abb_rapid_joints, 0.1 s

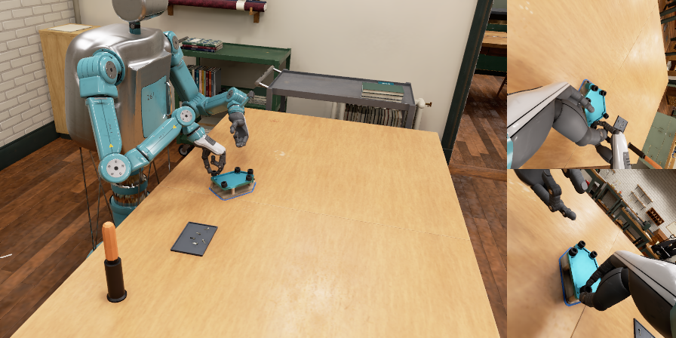R joints 23 24 -42 130 3 -95 45, 414 -115 73, 0 1 -100, 100 7 0, 8, tips 15 30 124, 16 60 125, 7 45 63. L joints 22 20 -23 114 61 -70 112, 451 10 154, 0 -100 0, -42 0 91, 25, tips 15 -19 124, 15 -74 125, 6 -43 74. Torso joints 279. Base. Camera 869 -1420 783, -21 87 -45, 97 26 4
T_ROB_R: MoveAbsJ [22.9,23.9,-42.3,130.0,2.9,-95.5,44.6], vmax, fine, tool0;
T_ROB_R: g_MoveTo 7.8;
T_ROB_R: Set_thumb [15.4,29.7,124.0];
T_ROB_R: Set_index [15.6,60.2,125.1];
T_ROB_R: Set_middle [6.8,44.8,62.7];
T_ROB_L: MoveAbsJ [21.6,19.8,-23.2,113.9,60.9,-70.4,111.8], vmax, fine, tool0;
T_ROB_L: g_MoveTo 24.6;
T_ROB_L: Set_thumb [15.3,-19.1,124.2];
T_ROB_L: Set_index [15.0,-74.3,124.9];
T_ROB_L: Set_middle [6.0,-43.2,73.8];
Set_torso [278.9];
Set_base [0.0,0.0,0.0];

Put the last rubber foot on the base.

T_ROB_R: MoveAbsJ [22.6,24.0,-42.5,129.6,2.4,-94.9,44.7], vmax, fine, tool0;
T_ROB_R: g_MoveTo 0.0;
T_ROB_R: Set_thumb [16.2,40.2,121.3];
T_ROB_R: Set_index [17.5,50.4,121.5];
T_ROB_R: Set_middle [6.8,44.8,62.6];
T_ROB_L: Set_thumb [15.4,-18.5,124.2];
T_ROB_L: Set_index [14.9,-74.0,124.9];
T_ROB_L: Set_middle [6.0,-43.5,73.6];
